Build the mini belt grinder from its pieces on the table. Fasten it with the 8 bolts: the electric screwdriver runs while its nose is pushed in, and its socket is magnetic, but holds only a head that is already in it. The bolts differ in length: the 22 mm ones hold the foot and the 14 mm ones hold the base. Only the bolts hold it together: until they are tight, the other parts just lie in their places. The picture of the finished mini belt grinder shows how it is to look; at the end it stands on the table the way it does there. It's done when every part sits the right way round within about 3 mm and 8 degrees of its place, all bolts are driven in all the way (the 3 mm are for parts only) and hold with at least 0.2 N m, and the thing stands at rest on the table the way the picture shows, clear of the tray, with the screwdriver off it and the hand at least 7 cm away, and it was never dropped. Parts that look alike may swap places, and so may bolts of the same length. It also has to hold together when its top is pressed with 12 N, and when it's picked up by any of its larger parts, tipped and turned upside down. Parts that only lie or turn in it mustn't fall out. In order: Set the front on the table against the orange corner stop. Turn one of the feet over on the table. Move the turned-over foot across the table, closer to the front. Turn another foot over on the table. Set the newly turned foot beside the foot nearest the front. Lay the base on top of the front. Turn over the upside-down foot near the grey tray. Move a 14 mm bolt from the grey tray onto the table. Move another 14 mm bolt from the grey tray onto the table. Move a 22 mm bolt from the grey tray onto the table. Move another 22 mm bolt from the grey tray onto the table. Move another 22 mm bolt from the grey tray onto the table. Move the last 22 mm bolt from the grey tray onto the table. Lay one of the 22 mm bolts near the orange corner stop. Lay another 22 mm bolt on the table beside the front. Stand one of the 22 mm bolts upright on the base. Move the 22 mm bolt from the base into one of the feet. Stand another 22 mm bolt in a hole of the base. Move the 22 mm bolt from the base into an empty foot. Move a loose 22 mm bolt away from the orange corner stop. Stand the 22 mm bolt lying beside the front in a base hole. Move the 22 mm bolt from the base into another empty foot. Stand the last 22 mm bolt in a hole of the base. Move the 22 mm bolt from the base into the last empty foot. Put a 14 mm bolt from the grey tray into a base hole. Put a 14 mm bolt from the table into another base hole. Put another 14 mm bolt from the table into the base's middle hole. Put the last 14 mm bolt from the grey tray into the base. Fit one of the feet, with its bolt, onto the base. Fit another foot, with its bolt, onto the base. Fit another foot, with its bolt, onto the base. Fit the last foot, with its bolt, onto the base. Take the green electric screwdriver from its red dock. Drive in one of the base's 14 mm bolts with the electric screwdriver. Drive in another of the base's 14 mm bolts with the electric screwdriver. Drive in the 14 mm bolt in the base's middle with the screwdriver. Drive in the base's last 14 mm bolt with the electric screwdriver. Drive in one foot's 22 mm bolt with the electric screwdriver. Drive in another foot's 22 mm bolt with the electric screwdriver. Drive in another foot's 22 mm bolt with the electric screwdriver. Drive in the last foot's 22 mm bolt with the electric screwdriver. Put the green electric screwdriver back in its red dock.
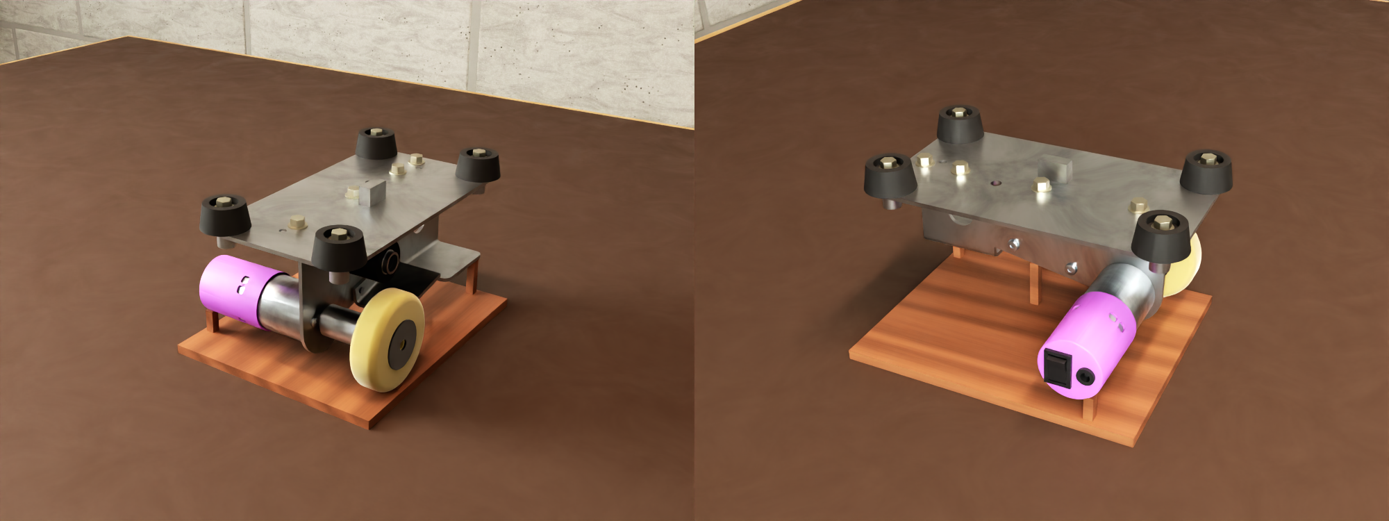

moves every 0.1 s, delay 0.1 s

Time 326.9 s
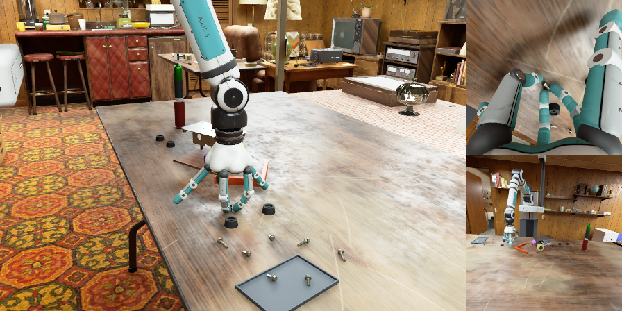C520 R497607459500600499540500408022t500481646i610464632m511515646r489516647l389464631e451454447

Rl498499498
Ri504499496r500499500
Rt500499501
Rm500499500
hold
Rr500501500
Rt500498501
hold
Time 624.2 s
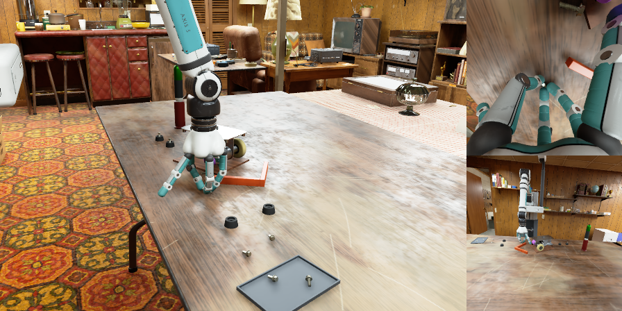C520 R482607481500600500582500443010t500487647i613463629m508510647r492511647l387463629e444451463

Rl507502506
Rt500505497i494502505l507503506
Ri494502505l506502505
Rt500504498i494502505l506502504
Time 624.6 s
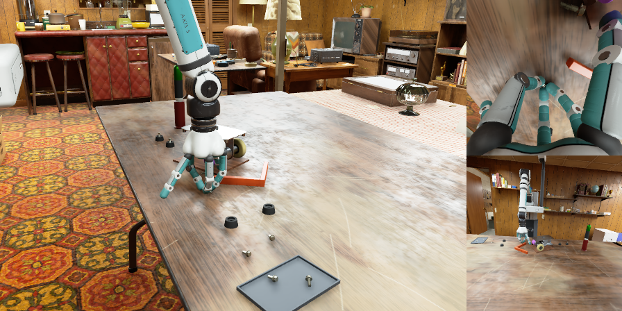C520 R482607481500600500582500443007t500488645i607465634m507508645r492509646l393465635e444451463

R500497499i494502504l505501504
R500492499i494502504r503498498
R501486498501503500500i495502503l503501502
R502483496501509500500t500502499i494502503m497499499l499500500
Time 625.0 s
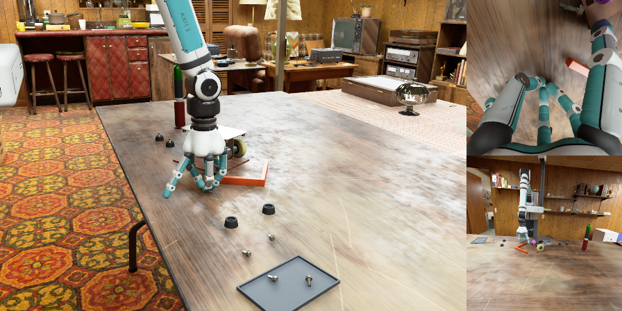C520 R482606481500600500582500443006t500489645i601467639m507508645r493509646l398467639e444450462

R504482493500517500500r503498498
R507483491500526500500i496501502l499500499
R509487489500532500500l500500499
R510492486500534500500
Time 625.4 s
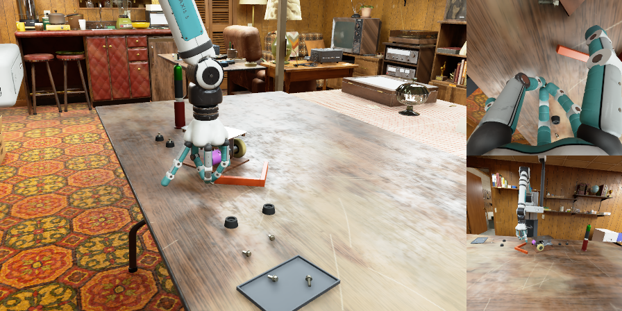C520 R484599479500600500566500425005t500490645i594469642m507508645r493509645l399467639e441445459

R510499486500535500500
R509506486500535500500
R507513488500532500500r504498499
R506515491500527500500
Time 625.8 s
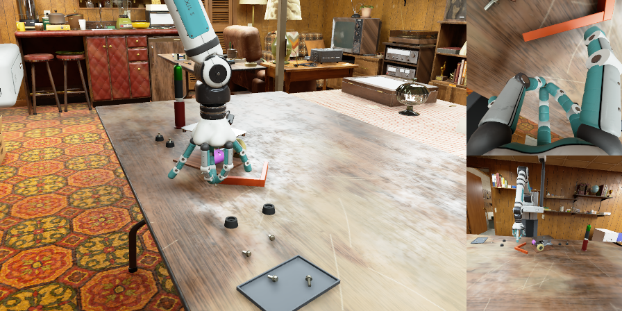C520 R489598474500600500519500402005t500490645i593470643m506508645r493509645l403468642e443446456

R504515493500520500500
R501514496500510499500
R499511498500503499500
R499507499m496499498
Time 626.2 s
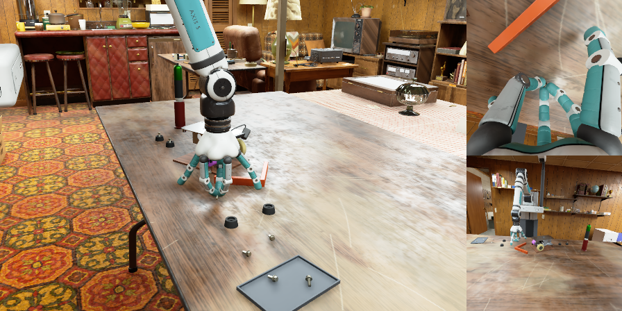C520 R491604471500600500490500400005t500490645i593470643m507508646r494508646l403468642e447451455

R500504499500500500500
Rr503499498
Rt500501500m498499500r502500499l497499498
Rt500501500m500500501r501500500l499500500
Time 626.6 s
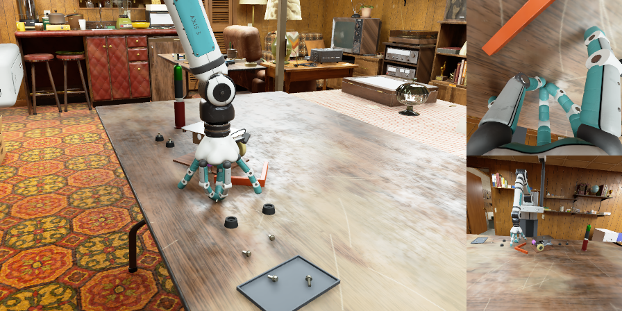C520 R491607471500600500489500401004t500490645i593470643m506508645r494508646l403468642e448453455

Rt500499500r500501501
Rm501501500
Rt500499499m501502499r500502500
Rt500499500m501503500r499502500l501500501
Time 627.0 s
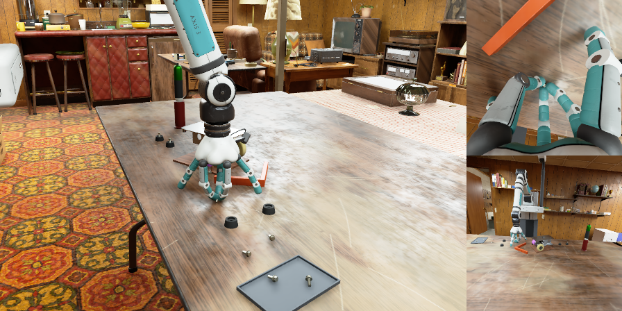C520 R491607471500600500489500401006t500489645i593470643m507508646r493508646l402468642e448453455

Rt500495500i501500499m503506500r497506500l500499500
Rt500493501i510497494m504508501r495508501l493497495
Rt500495501i512496492m505508502r495509501l490497493
Rt500496502i512496492m503504502r496508502l493498495
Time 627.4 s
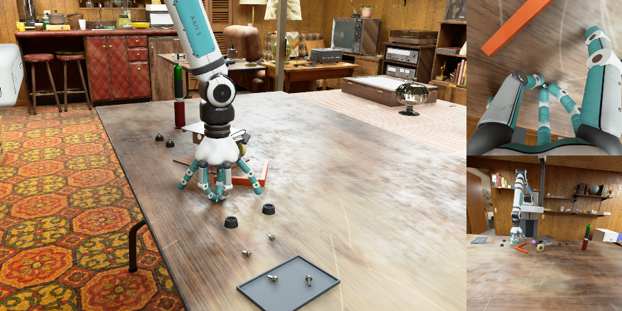C520 R491607471500600500489500401014t500485645i595469642m509512645r491512645l401468641e448453455

Rt500497502i509497493l491497492
Ri509497493r498504501l492498493
Rt500502499i505499496m499498499r501498499l495499496
Rt500504498i497501503m498497498r503495498l500500499
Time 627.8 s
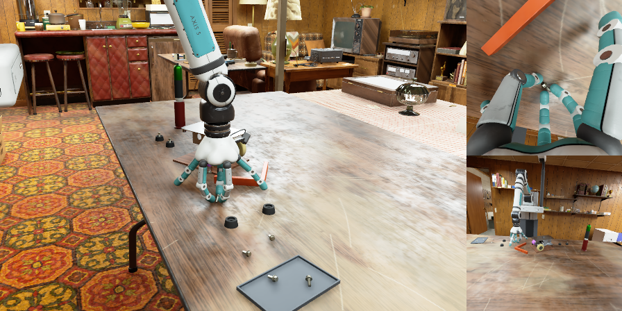C520 R491607471500600500489500401023t500482646i609465632m511516646r488518646l392465633e448453455

Ri494502505l504501503
Ri494502505l506502505
Rt500496502i505498495m501502502r499501502l495498496
Rt500495502
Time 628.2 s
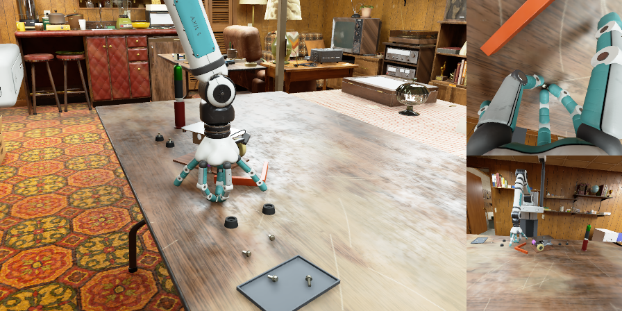C520 R491607471500600500489500401016t500486644i607465634m510513645r490514645l392465634e448453455

hold
Rt500497501m501502501
Rt500497501m502502501r499502501l499500499
hold
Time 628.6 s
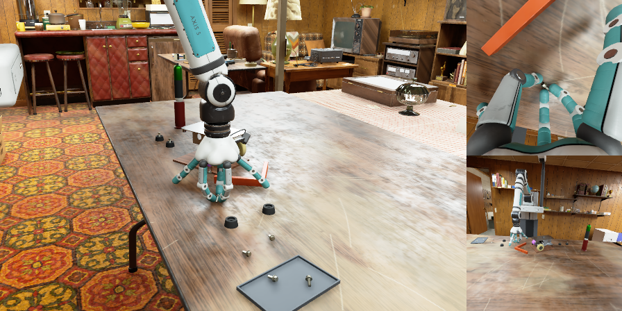C520 R491607471500600500489500401021t500481646i613463629m511515646r490515646l388464630e448453455

Rr498502501
Rt500498501
Rl498499498
Rr498502501
Rt500498501m502502501
Rt500498502l499500499
hold
Rr499502502
Rt500498501r499501501
Rm500500501r500501501
Rm499499500
hold
Rr500501500
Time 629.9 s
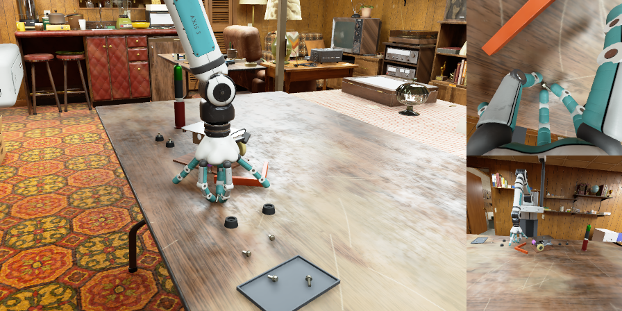C520 R491607471500600500489500401023t500481647i613463629m512516647r488516647l389464631e448453455

Rm499499499
hold
hold
hold
Rr501500500
hold
hold
Rt500499500
hold
hold
Rr501500500
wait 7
Rr500499500
hold
hold
hold
hold
hold
hold
Rr500500501
hold
hold
Rr499501500
hold
hold
Rt500500501
Rr499501501
hold
hold
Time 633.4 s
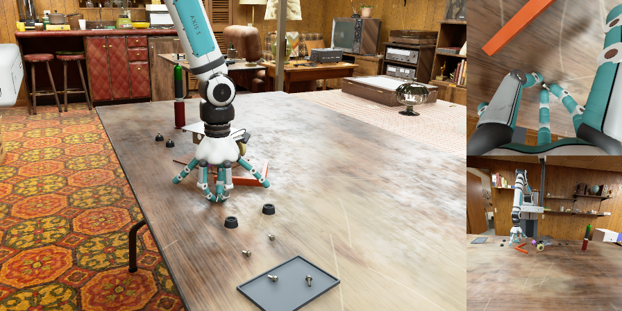C520 R491607471500600500489500401022t500481646i613463629m511515646r489515646l389464631e448453455

hold
R499501499
Rt500499500
Rr499500500
hold
Rt500499500
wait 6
Rr499501500
hold
Rt500499501
hold
R499500499r500500501
R499497499
R499493499
R500488499
R500485499t500500499
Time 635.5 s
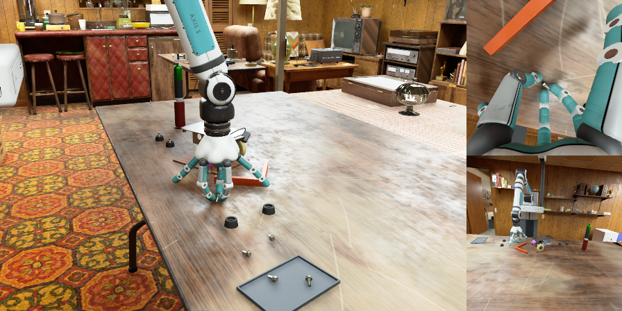C520 R491606471500600500489500401023t500480647i613463629m511515646r488516647l389464631e447452455

R500485499t500501499
R500488499r500500499
R500493499
R500497499
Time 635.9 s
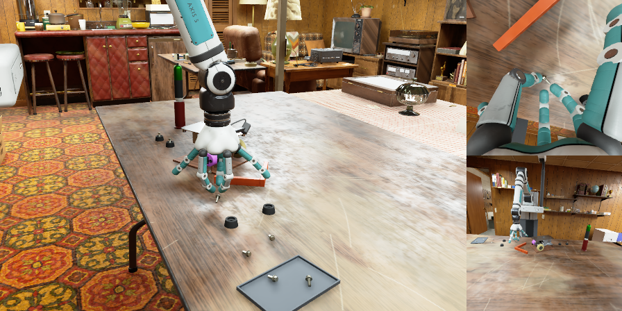C520 R491601471500600500489500401022t500481646i613463629m511515646r488516647l389464631e445448454

hold
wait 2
Ri498501502l500500499
Rt500504501i480507513m500500495r500500494l518506510
Rt500509502i445518512m500500483r499501482l555518510
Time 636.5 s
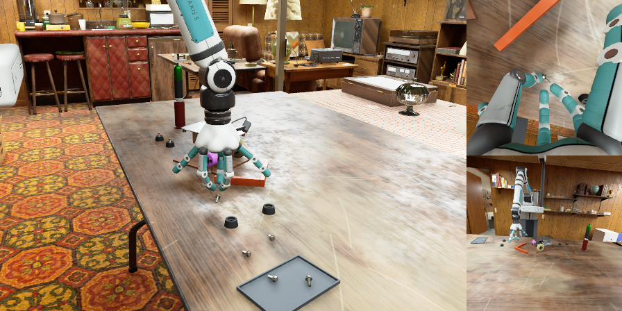C520 R491600471500600500489500401022t500481646i612463629m511515646r488516646l389464631e445447454

Rt500514501i425524489m503505473r497505470l577525486
Rt500515499i438520470m505507472r496506472l562520466
Ri466511471m505508482r495507483l533511467
Rt500505499i488504485r498503490
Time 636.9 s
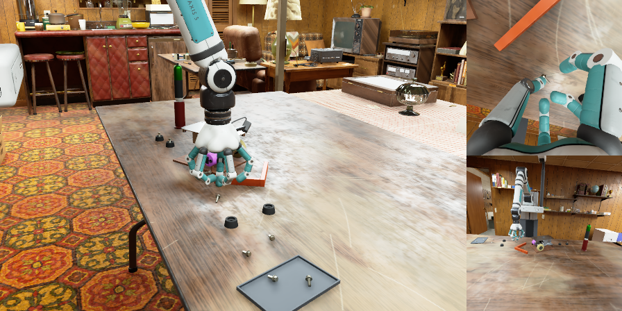C520 R491600471500600500489500401015t500494648i539487627m512516620r488517618l464488626e445447454

Rt500503499i495502494m503504497r498503495
Rt500501500i497501495m502502496l502500498
hold
Rm500500498r499501500
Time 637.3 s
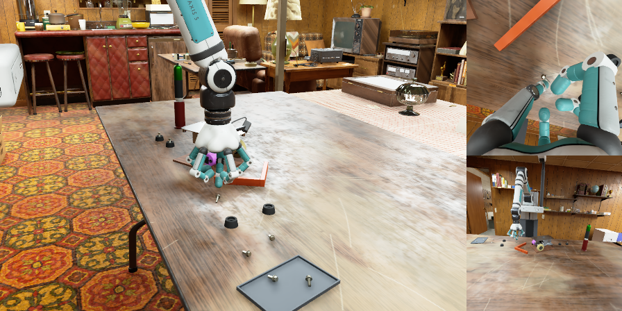C520 R491600471500600500489500401019t500500647i527491611m516522610r485521608l474492609e445447454

hold
R498499502503495501500
R496499505506489502500
R495500508509483503500
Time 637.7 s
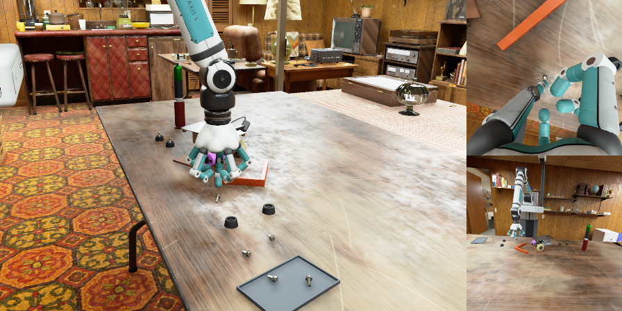C520 R491600471499600501492501400020t500500647i526492609m516522608r484522608l474491609e445447454

R494500510511480503500
R494500511513479501500
R494500511514479499500
R494501510514479498500
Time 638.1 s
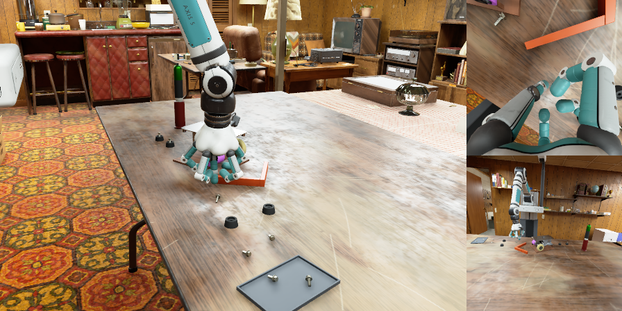C520 R488600477493598518523519404020t500500647i526492609m516522608r484522608l475491609e446448452

R494501510514479497500
R494501510515480495500
R493500510515481492500
R493500511515481490500
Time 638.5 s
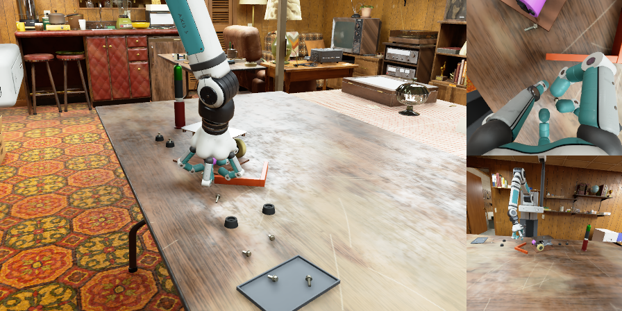C520 R486600482491593535550535421020t500500647i526492609m516522608r484522608l475491609e448450449

R493500511515481489500
R493500511513482486500
R493500511512483483500
R493500512511484482500
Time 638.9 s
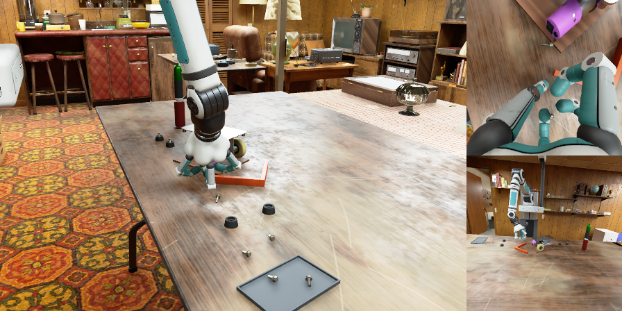C520 R483600488496586551576537446020t500500647i526492609m516522608r484522608l475491609e450451447

R493500511509484481500
R492501512507483479500
R492501513505483477500
R492501512503484476500
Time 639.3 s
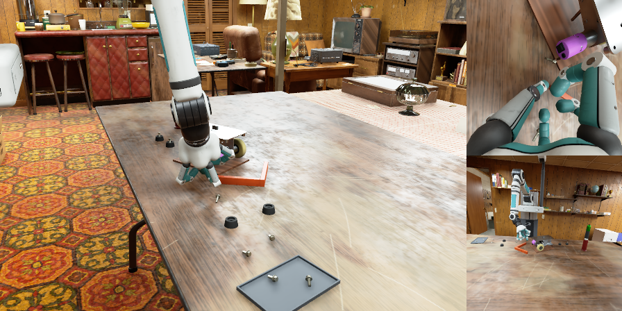C520 R480601494505578562594517470020t500500647i526492609m516522608r484522608l475491609e451453447

R493501512500483474500
R492500512498483473500
R492500512495483473500
R492500512492482472500
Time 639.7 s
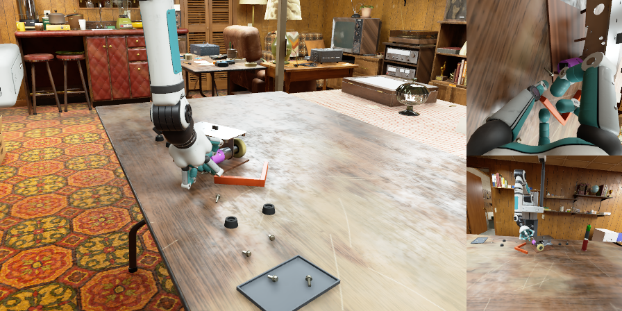C520 R477601499519574565598480494020t500500647i526492609m516522608r484522608l475491609e450454452

R492500512490482471500
R492500512489482472500
R493500512487482473500
R495500509488485478500
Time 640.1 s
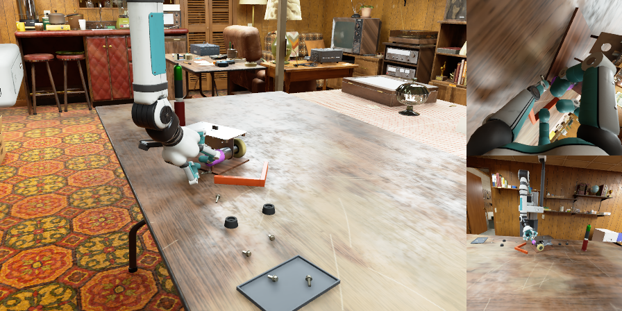C520 R475602504533572561579444524020t500500647i526492609m516522608r484522608l475491609e447455461

R495500505492490485500
R497499502496495492500
hold
hold
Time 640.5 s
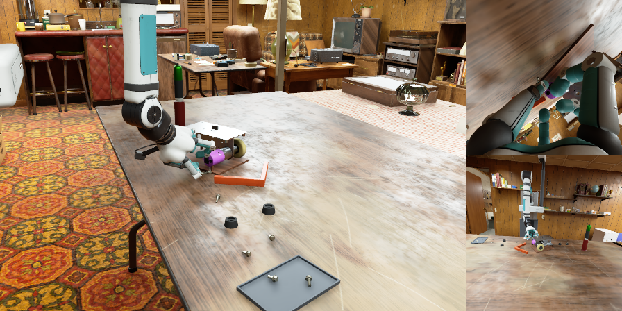C520 R473602507539572558563433540020t500500647i526492609m516522608r484522608l475491609e444455467

R499499499500500500500
hold
hold
R500499499
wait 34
R502500500
R504501500
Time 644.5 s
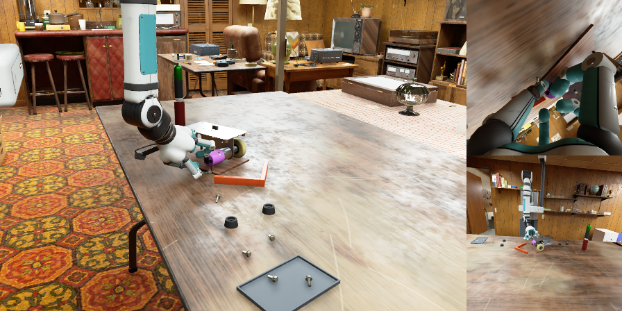C520 R473602507539572557563434540020t500500647i526492609m516522608r484522608l475491609e444455468

R504502500
R504501500
R504501500
R504501500
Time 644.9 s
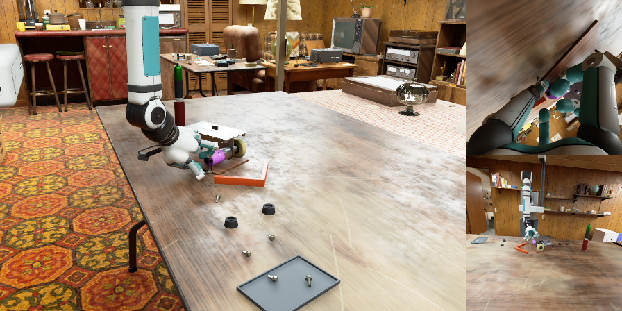C520 R476603507539572557563434540020t500500647i526492609m516522608r484522608l475491609e444456467

R504501500
R504501501
R504502501
R504501501
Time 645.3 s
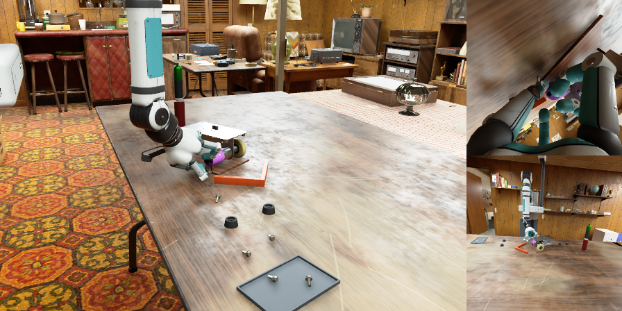C520 R477604508539572557563434540020t500500647i526492609m516522608r484522608l475491609e445457467

R504501501
R504501501
hold
hold
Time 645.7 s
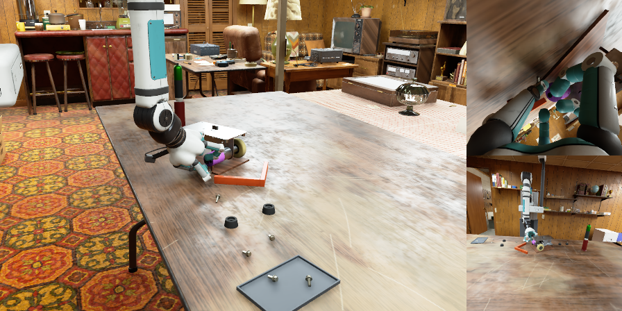C520 R479605509539572558563433540020t500500647i526492609m516522608r484522608l475491609e445458468

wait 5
R500500499
hold
R499500499
hold
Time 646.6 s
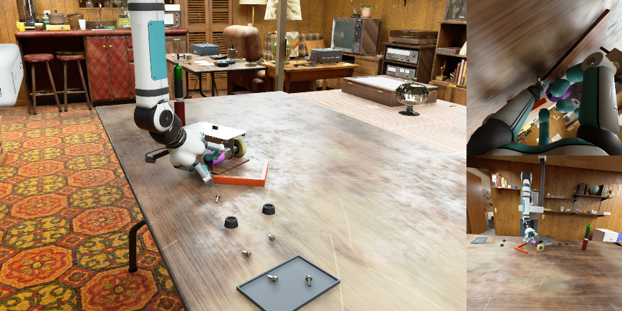C520 R479605509539572557563434540020t500500647i526492609m516522608r484522608l475491609e446459468

R499500499
hold
R500500499
hold
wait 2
